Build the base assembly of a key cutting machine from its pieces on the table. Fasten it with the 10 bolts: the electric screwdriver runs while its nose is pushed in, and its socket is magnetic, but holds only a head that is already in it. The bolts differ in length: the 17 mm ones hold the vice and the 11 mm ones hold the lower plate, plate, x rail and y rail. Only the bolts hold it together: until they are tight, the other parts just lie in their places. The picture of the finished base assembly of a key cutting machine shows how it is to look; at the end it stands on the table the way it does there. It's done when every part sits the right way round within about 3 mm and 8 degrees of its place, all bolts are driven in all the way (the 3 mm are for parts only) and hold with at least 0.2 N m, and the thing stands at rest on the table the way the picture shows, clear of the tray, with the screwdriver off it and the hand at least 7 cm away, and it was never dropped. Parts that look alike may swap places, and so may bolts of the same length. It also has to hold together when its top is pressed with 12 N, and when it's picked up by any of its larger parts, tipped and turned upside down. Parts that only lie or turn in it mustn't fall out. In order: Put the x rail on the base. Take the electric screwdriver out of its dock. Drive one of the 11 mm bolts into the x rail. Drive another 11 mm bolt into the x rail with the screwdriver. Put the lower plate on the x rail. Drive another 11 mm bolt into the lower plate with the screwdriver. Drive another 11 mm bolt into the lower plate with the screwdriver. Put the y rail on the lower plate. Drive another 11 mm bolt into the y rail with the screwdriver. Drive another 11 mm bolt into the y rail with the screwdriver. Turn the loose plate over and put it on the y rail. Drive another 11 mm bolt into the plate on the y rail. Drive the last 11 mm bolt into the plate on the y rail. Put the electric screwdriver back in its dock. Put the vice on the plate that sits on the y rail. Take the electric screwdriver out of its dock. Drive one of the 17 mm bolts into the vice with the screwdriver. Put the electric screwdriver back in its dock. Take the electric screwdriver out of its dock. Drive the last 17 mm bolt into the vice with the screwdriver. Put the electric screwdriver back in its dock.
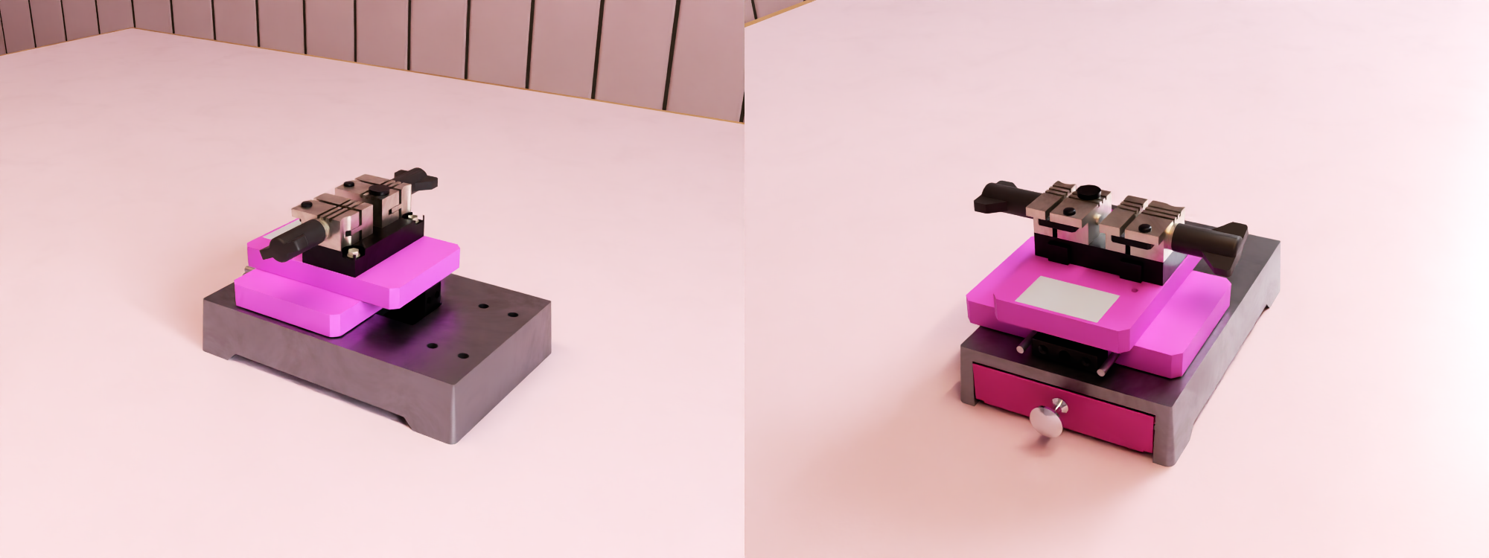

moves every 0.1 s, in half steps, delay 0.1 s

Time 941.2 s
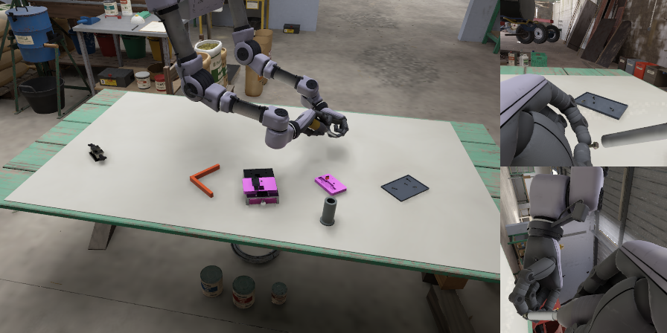C536 R567666545586547519516440579018t515529625i522563626m505561625r488555622l470557609e455624543 L588685559503567426404523518000t515459608i521448610m505455564r488458557l472461552e497624630

L497492497
hold
hold
hold
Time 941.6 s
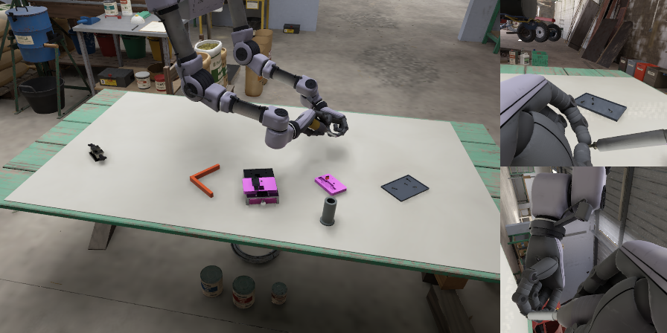C536 R567666545586547519516440579018t515529625i522563626m505561625r488555622l470557609e455624543 L587684559502566425404523517000t515459608i521448610m505455564r488458557l472461552e496624629

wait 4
L500500500t501497498
L498500499i500502499m500500501
Lr500500501
L498498499m500501502l500500501
L498498499i500501499
Lt501498499r500500501
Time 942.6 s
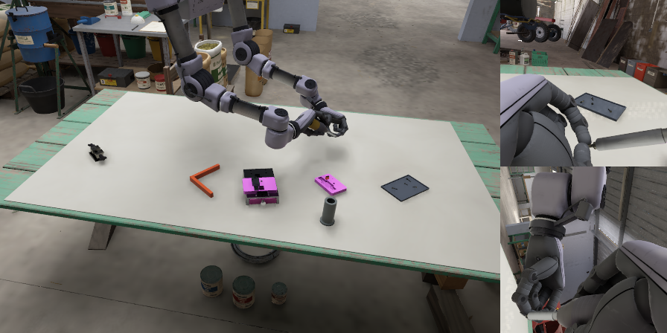C536 R567666545586547519516440579018t515529625i522563626m505561625r488555622l470557609e455624543 L587684559502566425404523517000t515459608i521448610m505455565r488458558l472461552e496624629

L498500499m500500501
Ll500501501
Rm499490496
Rm499490496 L500502498m500500501r500501501
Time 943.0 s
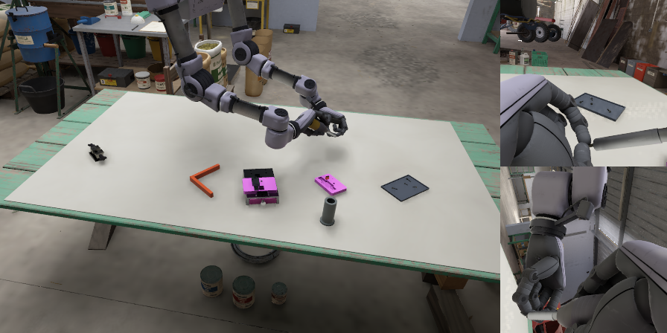C536 R567666545586547519516440579018t515529625i522563626m505561625r488555622l470557609e455624543 L586684558502566425404523517000t516459608i521448609m505456567r488458559l473461553e495624629

hold
Rm499490495 L501500498
Rm499490495 L503498497
hold
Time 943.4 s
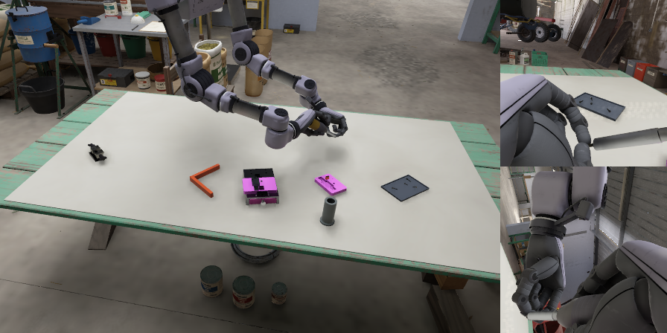C536 R567666545586547518516440579018t515529625i522563626m505561625r488555622l470557609e455624543 L586684558502566425404523517000t516459608i521448609m505456567r488459560l473462554e495624629

L502498500
L500498502
L501498504
Rm499490495 L499500504
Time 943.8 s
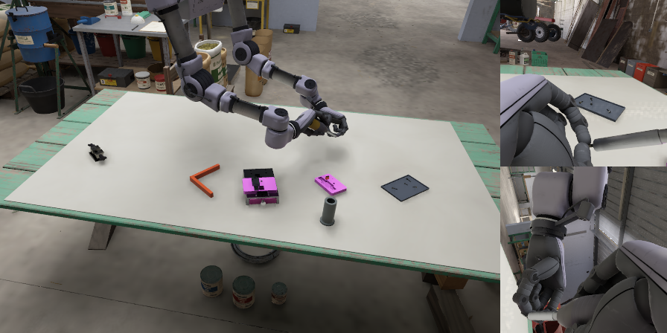C536 R567666545586547518516440579018t515529625i522563626m505561625r488555622l470557609e455624543 L586684558502566425404523517000t516459608i521448609m505456567r488459560l473462554e495624629

Rm499490495
Rm499490495 L498502500
L498504499
L500504498
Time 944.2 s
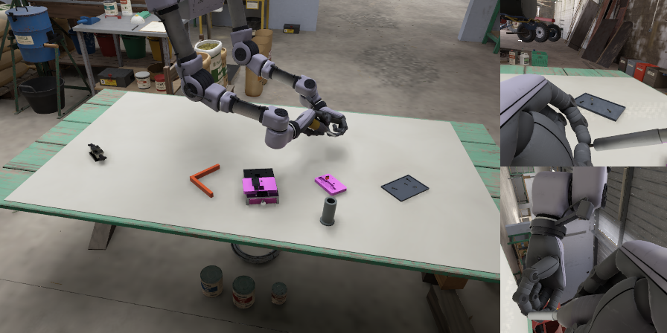C536 R567666545586547519516440579018t515529625i522563626m505561625r488555622l470557609e455624543 L586684559502566425404523517000t516459608i521448609m505456567r488459560l473462554e495624629

L501502498
L503500497
L501498498
hold
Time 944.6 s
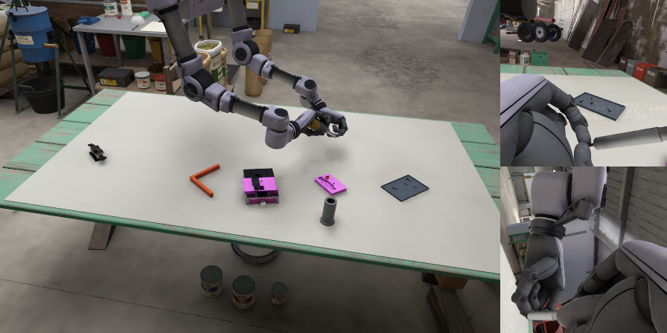C536 R567666545586547518516440579018t515529625i522563626m505561625r488555622l470557609e455624543 L586685558502566425404523517000t516459608i521448609m505456567r488459560l473462554e495624629

Rm499490496 L498498500
Rm499490496 L498498499
L498498499
Rt506540481m499490495 L498498499
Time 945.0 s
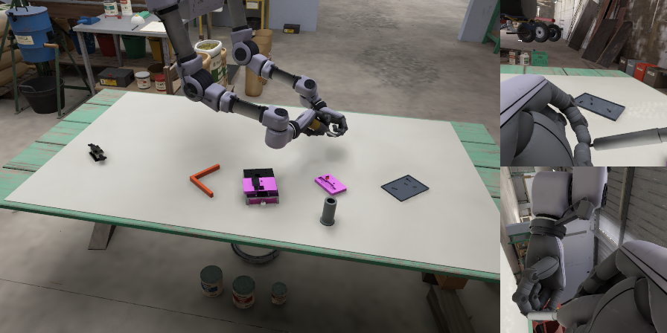C536 R567666545586547518516440579018t515529625i522563626m505561625r488555622l470557609e455624543 L586684558502567425404523517000t516459608i521448609m505456567r488459560l473462554e495624629

Rm499490495
Rm499490495 L500498500
hold
L502500500
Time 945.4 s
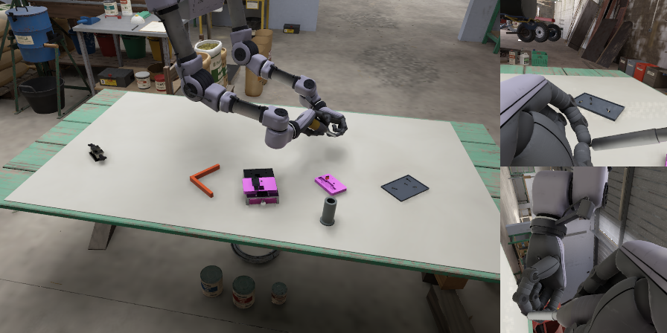C536 R567666545586547519516440579018t516529625i522563626m505561625r488555622l470557609e455624543 L586684558502567425404522517000t516459608i521447610m505456567r488459560l473462554e494624629

L502502501
L504502501
hold
Rt504540482 L502500501
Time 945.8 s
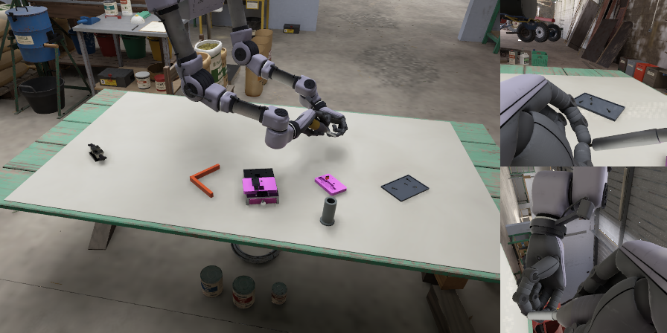C536 R567666545586547519516440579018t516529625i522563626m505561625r488555622l470557609e455624543 L586684558502566425404522517000t516459608i521447609m505456567r488459560l473462554e495624629

hold
hold
hold
hold
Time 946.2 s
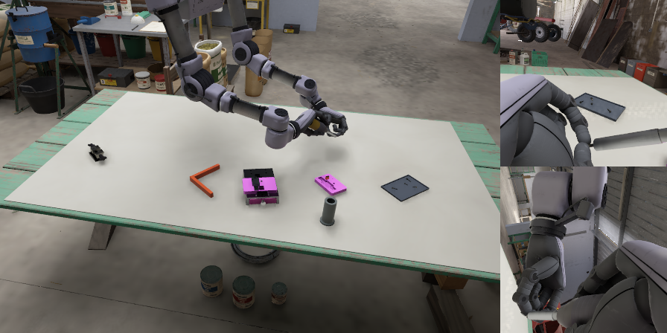C536 R567666545586547519516440579018t515529625i522563626m505561625r488555622l470557609e455624543 L586684558502566425404523517000t516459608i521448609m505456567r488459560l473462554e495624629

hold
hold
hold
hold
hold
hold
hold
Rt505540481m499490495
Rm499490495
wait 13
Lt500497498
hold
hold
